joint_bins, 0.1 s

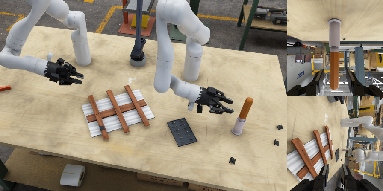R joints 4 47 35 110 -62 101 -99, 411 -193 187, -20 89 -41, -13 39 91, 30. L joints 20 50 2 121 68 76 10, 413 507 163, 0 96 -27, -100 0 0, 50. Camera 1254 307 1014, -69 -15 -71, -21 98 0

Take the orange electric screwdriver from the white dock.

128 128 128 128 128 128 128 89 128 128 128 128 128 128 128 149
